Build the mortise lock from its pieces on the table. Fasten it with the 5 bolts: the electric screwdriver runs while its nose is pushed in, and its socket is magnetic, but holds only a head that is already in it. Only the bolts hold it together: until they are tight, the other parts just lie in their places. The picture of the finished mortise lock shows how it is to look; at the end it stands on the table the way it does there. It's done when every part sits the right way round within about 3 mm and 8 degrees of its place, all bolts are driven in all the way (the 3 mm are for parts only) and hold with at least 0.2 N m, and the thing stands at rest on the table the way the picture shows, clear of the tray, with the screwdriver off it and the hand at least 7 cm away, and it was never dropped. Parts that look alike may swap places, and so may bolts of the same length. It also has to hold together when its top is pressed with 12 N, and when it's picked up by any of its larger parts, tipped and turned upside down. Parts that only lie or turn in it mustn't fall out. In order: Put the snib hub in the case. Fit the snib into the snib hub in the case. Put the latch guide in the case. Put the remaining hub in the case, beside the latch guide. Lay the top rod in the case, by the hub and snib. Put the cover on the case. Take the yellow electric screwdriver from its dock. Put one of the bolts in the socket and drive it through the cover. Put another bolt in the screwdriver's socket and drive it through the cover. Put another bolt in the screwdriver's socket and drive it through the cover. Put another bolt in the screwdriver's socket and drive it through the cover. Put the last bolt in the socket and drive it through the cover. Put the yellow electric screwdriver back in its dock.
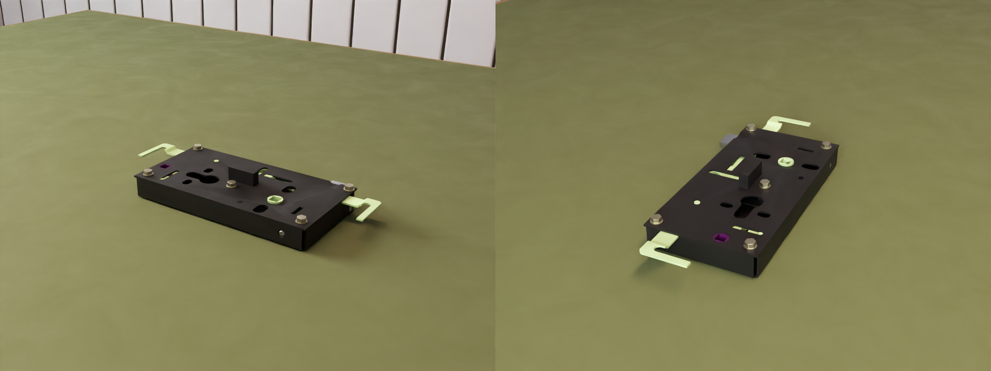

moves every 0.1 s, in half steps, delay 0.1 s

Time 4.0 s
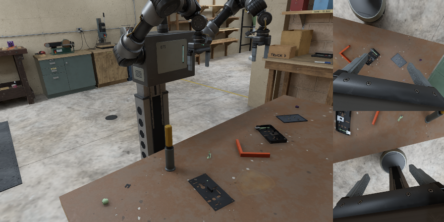C523 R535565534500600500421500439110e495486487 L628565575500600500579500561110e612480635

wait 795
L499500502 B500500503
R503500503500498500500 L501500509500498500500 B500500509
R508500507500496500500 L502500520500496500500 B500500517
R512500513500494500500 L504500531500494500500 B500500524
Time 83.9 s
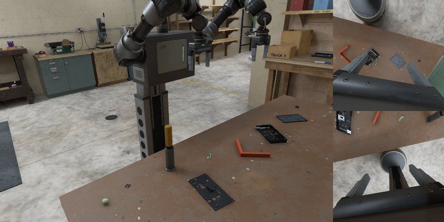C523 R536565535500600500422500437110e496486487 L628565579500600500578500563110e611480637

R514498515500494500500 L504500537500494500500 B500500530
R511498517500494500500 L502500537500494500500 B500500537
R510500514500494500500 L499500534500494500500 B500500543
R508500513500494500500 L498500529500494500500 B500500548
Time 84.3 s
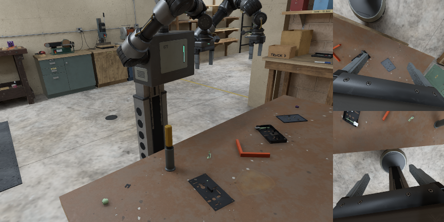C523 R544565544500600500432500427110e507486492 L629565600500600500568500573110e606481654

R509500512500494500500 L497498527500494500500 B500500553
R508500513500494500500 L494500528500494500500 B500500559
R508500513500494500500 L494500528500494500500 B500500563
R505500515 L492500527 B500500567
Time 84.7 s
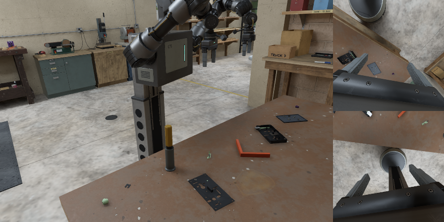C523 R554565560500600500452500413110e529485503 L623565635500600500548500587110e587484686

R504500512500496500500 L492498523500496500500 B500500571
R502500511501496498500 L491498520500496500500 B500500575
R501498509501496498500 L491498518500496500500 B500500578
R501498509500496500500 L490500518502496501500 B500500581
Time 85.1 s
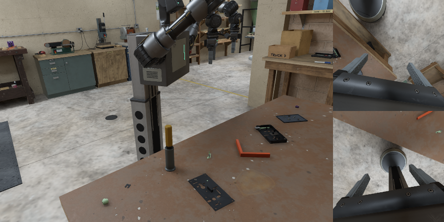C523 R559565577500600500472500404110e544485514 L610565665500600500528500596110e569485705

R499500508500496500500 L491500514 B500500582
R500500506 L493500508500498500500 B500500584
R499500504 L494498504 B500500584
L495498502 B500500584
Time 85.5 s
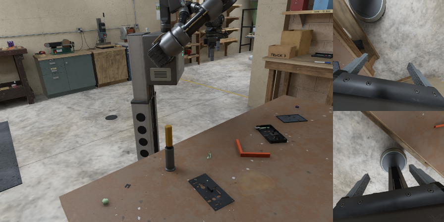C523 R560565601500600500502500400110e565485539 L582565701500600500498500600110e527486728

B500500583
B500500583
L501500496 B500500582
R501498498 L504500495 B500500578
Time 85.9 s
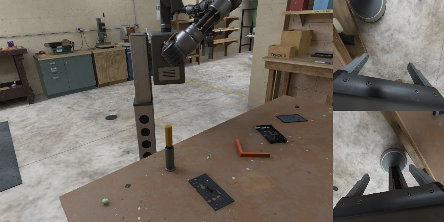C523 R556565618500600500524500403110e573485556 L556565720500600500476500597110e500486734

R502498494 L508498494 B500500577
R503500492500502500500 L510498495502502501500 B500500573
R503500491 L513498494 B500500570
R505500491500504500500 L515500493500504500500 B500500565
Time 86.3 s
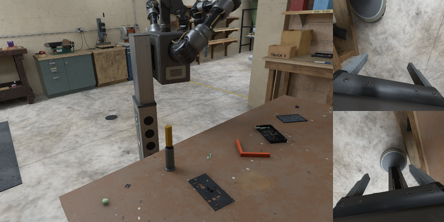C523 R549565634500600500545500411110e580485578 L526565734500600500455500589110e468485734

R506500489500504500500 L520500492500504500500 B500500561
R506500489500504500500 L522500493500504500500 B500500556
R508500488500504500500 L524498494500504500500 B500500550
R508500488500506500500 L525498494501506498500 B500500545
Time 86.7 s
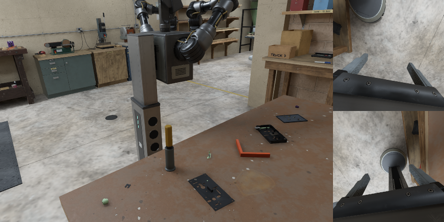C523 R542565644500600500558500419110e582485595 L504566739500600500442500581110e446484729

R511500487500506500500 L527498495500506500500 B500500539
R511500487500506500500 L527500495500506500500 B500500532
R513500488500506500500 L531500496500506500500 B500500526
R513500488500506500500 L534500495500506500500 B500500520
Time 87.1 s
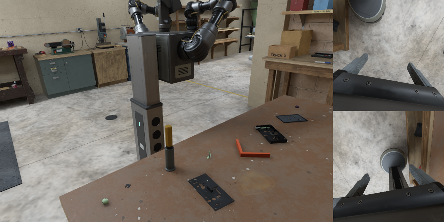C523 R538565649500600500564500423110e584486607 L493565740500600500436500577110e433482724

R514500486500506500500 L534500495500506500500 B500500513
R514500486500506500500 L534498495500506500500 B500500506
R514500486500506500500 L533498497500506500500 B504500501
R510500489500506500500 L529500496500506500500 B514500500
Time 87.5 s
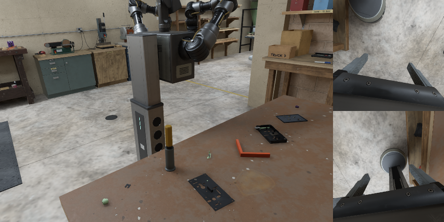C523 R538565648500600500563500423110e586486608 L495565740500600500437500577110e435480723

R511500493 L523502500 B527500500
L518504504 B539500500
B549500499
B556500500
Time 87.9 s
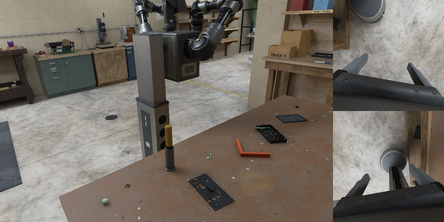C523 R550565654500600500562500421110e596486613 L508565747500600500438500579110e447479729

B561500500
R501500498 B563500500
B561500500
B557500500
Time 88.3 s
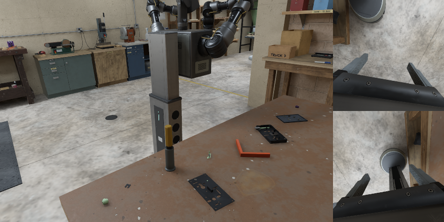C523 R574565673500600500562500421110e621486633 L533565766500600500438500579110e473479749

B551500500
B542500501
B531500501
L493496495 B519500500
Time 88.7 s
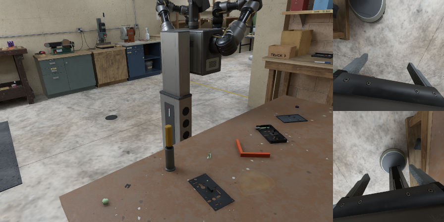C523 R589565685500600500562500421110e636486645 L548566778499600500438500579110e488479761

B507500499
R496498494501502498500 L498496495501502498500 B501500495
R499498491 L506496494 B499500488
R508500488500504500500 L525500496500504500500 B499500479
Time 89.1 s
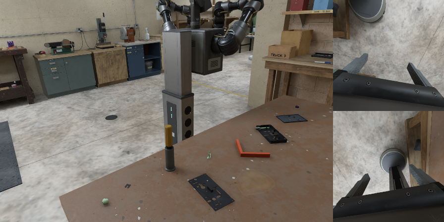C523 R591565685500600500560500420110e638486646 L550565778500600500440500580110e490479762

R517500487499506502500 L540502495500506500500 B500500471
R521500484499508502500 L545502493500508500500 B500500464
R515500482500508500500 L539498491502508501500 B500500458
R507500479500508500500 L532498488500508500500 B500500450
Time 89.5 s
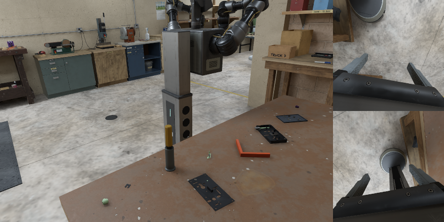C523 R599565675500600500547500412110e641486630 L574566774500600500453500588110e513478765

R507498481500506500500 L531498485500508500500 B500500444
R508500484500506500500 L530500487500506500500 B499500439
R510500484500506500500 L530500487500506500500 B500500434
R505500485500506500500 L524500485 B500500430
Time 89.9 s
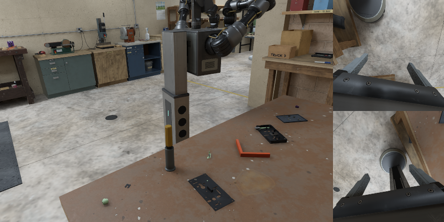C523 R607565658500600500525500403110e641486607 L605565760500600500475500597110e544477764

R503500486500504500500 L520498486500504500500 B500500425
R500500487500504500500 L517498487501504498500 B500500423
R500500487500504500500 L514498486501504498500 B500500420
R501500490 L510500489500504500500 B500500418
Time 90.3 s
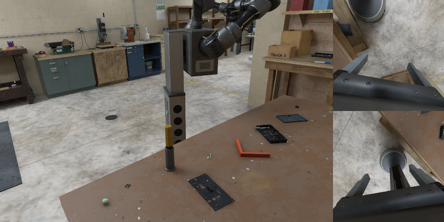C523 R611565641500600500502500400110e635487586 L633565740500600500497500600110e569477758

R500500494500502500500 L508500490 B500500417
R499498496 L505500493500502500500 B500500417
L501498496 B500500418
B500500419
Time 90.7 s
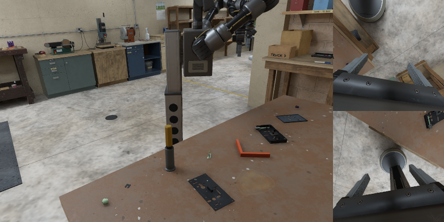C523 R610565619500600500476500403110e621487561 L658566709500600500524500597110e601476743

R499500502 L497498503 B500500421
R501500504 L495500507500498500500 B500500423
R501500504500498500500 L496500511 B500500427
R502500507 L495500515500496500500 B500500433
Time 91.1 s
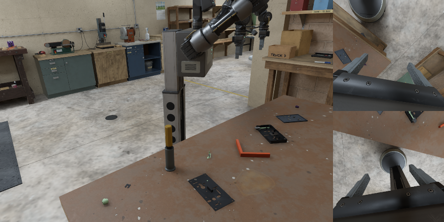C523 R604565599500600500452500412110e596487538 L673565675500600500548500588110e630476719

R502500511500496500500 L493500519 B500500437
R504500512500496500500 L492500523500496500500 B500500442
R506500513500494500500 L493498525500496500500 B500500448
R508500513500494500500 L494500528500494500500 B500500454
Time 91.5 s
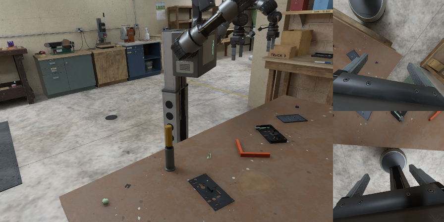C523 R598565589500600500439500421110e579487530 L678565653500600500561500579110e643477704

R507500515500494500500 L496500530500494500500 B500500461
R509498516500494500500 L497500533500494500500 B500500468
R511498517500494500500 L495500537500494500500 B500500476
R511500517500492500500 L495500538500492500500 B500500484
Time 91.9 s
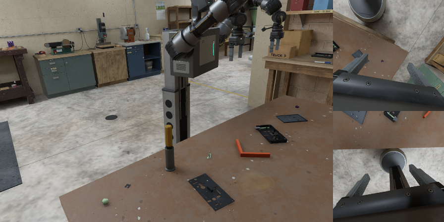C523 R596565585500600500435500424110e570486529 L679565644500600500566500575110e649478698

R510500519498492499500 L496500541500492500500 B500500491
R512500519499492497500 L497500537500492500500
R511500517501494498500 L497500533500494500500
R507500511500496500500 L498500525500496500500
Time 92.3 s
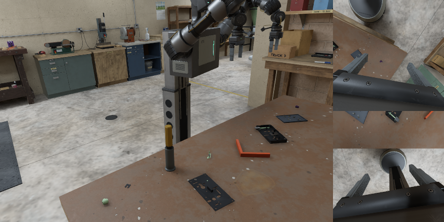C523 R597565587500600500437500422110e570486531 L678565649500600500563500578110e648479701

R504500506 L497498514500498500500
hold
L499500502
hold
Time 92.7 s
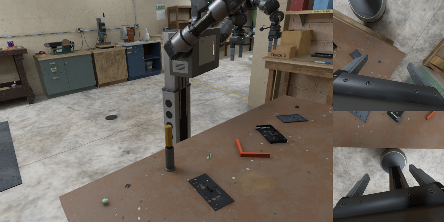C523 R598565589500600500438500421110e571486533 L678565651500600500562500578110e647479705

hold
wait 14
L503500503
L507498509498498499500
L513496517494494500500
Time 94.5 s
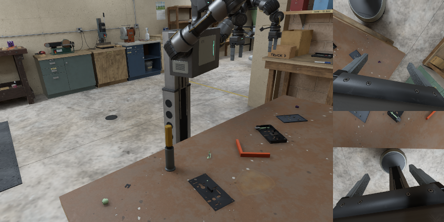C523 R598565589500600500438500421110e571486533 L678565652500600500562500578110e647479705

L518496528492492499500
L523498538490490499500e488516547
L529500544487488500500
L533502550484486498500
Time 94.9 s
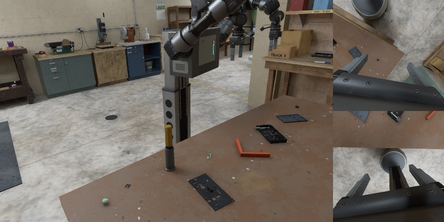C523 R598565589500600500438500421110e571486533 L683565658501600494557505582110e646483715

L535508557481484500500e486540569
L535516563481484500500
L532526565480486502500
L530538564478486503500e489572573
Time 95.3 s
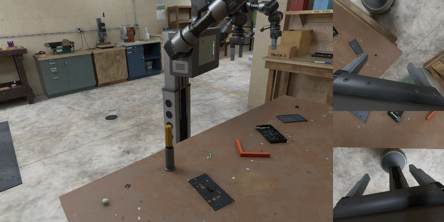C523 R598565589500600500438500421110e571486533 L689566668502598482549515586110e643490725

L528550559475488504500
L526564552475488506500
L523578538474492508500
L518590521476496508500e510610538
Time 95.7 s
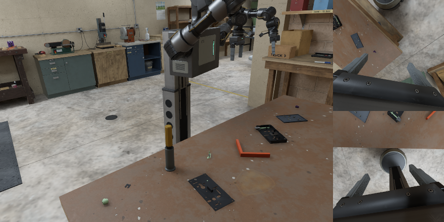C523 R598565589500600500438500421110e571486533 L695578681501593463540534585110e642512742

L515600501476500508500e519618524
L509608480476504508500e527622508
Re500500500 L505610455478510509500e536620489
L503610431480516510500
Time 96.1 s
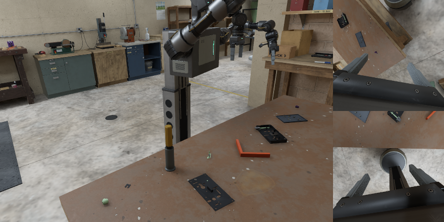C523 R598565589500600500438500421110e572486533 L698598680494585447538551577110e647536745

L497606412482522508500e552612449
L496594392485526505500e558594433
L495580377487530500500
L492568368491536497500e565564400
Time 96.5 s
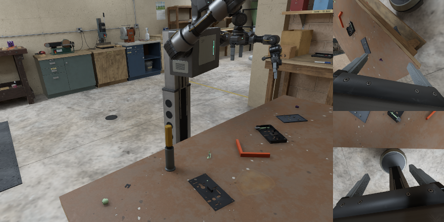C523 R598565589500600500438500421110e571487533 L698619662481577439547562563110e659557732

L488554366496538494500e566540387
L490542367501540492500e564518379
L491536371504540489500e560506373
L495526382510538484500e553490368
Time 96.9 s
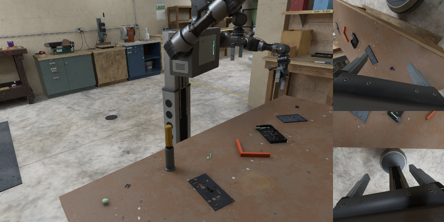C523 R598565589500600500438500421110e571487533 L696630635467576444564561546110e672563707

L499520400516532485500e542474371
L504516417522526485500e534466374
L512514436525520483500e524460383
L522510450526516480500
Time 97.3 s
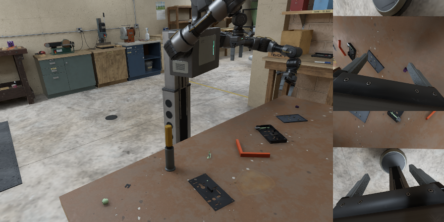C523 R598565589500600500438500421110e571486533 L696634615465585461579549537110e679557682

L529502461526510480500e507454403
L534498470527508478500
L540488478525504477500e497450418
Re498502499 L542482483523504476500
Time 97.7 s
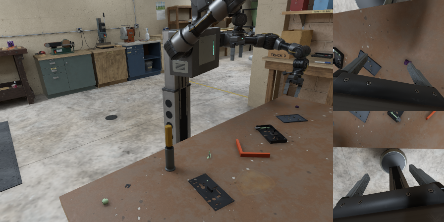C523 R598565589500600500438500421110e572486533 L701635608474594478587533538110e680550667

L545476486521502478500e492454438
Re496506501 L542476489518502479500
L541468491514500479500
L534472493511500481500
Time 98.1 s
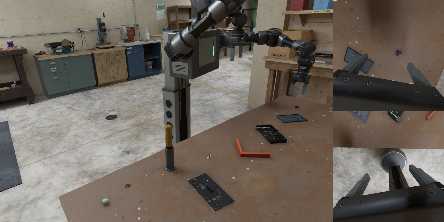C523 R598565588500600500438500422110e571486533 L711630605490599494591512539110e678539651

L527482497509500486500
L520482497508500490500
L511488498505500493500
hold
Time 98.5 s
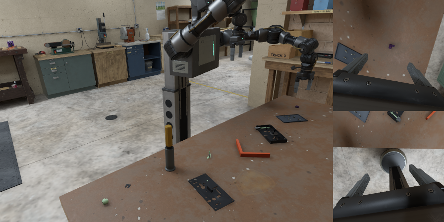C523 R598565589500600500438500421110e571486533 L716626604499600500592501540110e677537647

L500498500
hold
hold
L500500500
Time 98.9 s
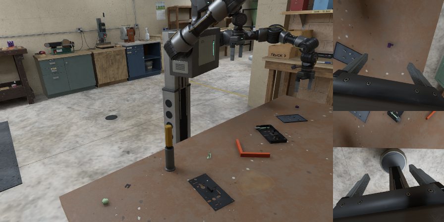C523 R598565589500600500438500421110e571486533 L717625604500600500592500540110e677537647

hold
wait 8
L500502500
L500508500
L500522500500500500460
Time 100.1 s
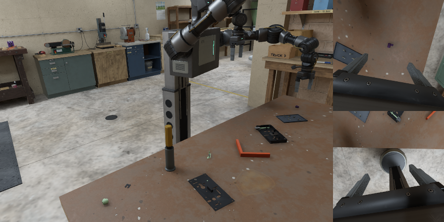C523 R598565589500600500438500421110e571486533 L717626604500600500592500540110e677537647

L499548502500500500460e498524493
Re500500500 L499572502500500500460
L499584502500500500460
L499584502500500500460
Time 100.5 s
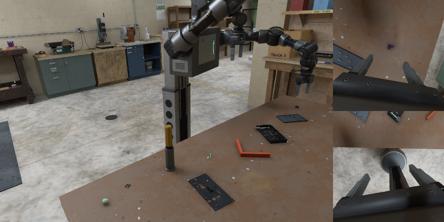C523 R598565589500600500438500421110e572486533 L717636604500600500592500540069e677546645

L500566500500500500464
L499550502
L500528500
L500512500
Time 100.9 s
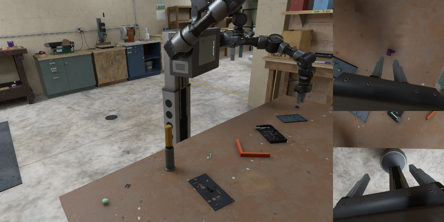C523 R598565589500600500438500422110e571486533 L717648605499600500592500540025e675553642

hold
hold
hold
hold
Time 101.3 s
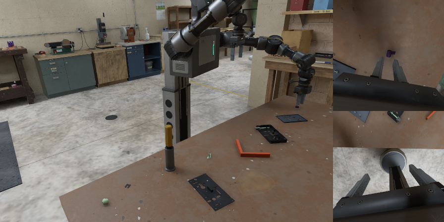C523 R598565589500600500438500421110e571486533 L717650605500600500592500540025e675554642

hold
L500500500
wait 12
L498504499
L497510501
L497518501
L497524501
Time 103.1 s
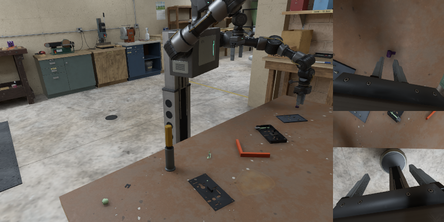C523 R598565589500600500438500421110e571486533 L716651605500600500592500540025e675555642

L497526501
L499522502499500497500
L500514500
L500510500
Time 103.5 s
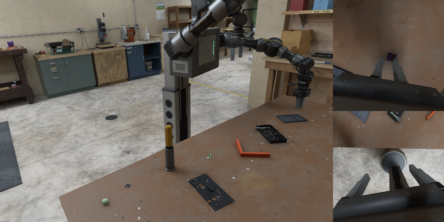C523 R598565588500600500438500421110e571486533 L716656605500600500592500540025e674558642

L500506500
hold
hold
hold
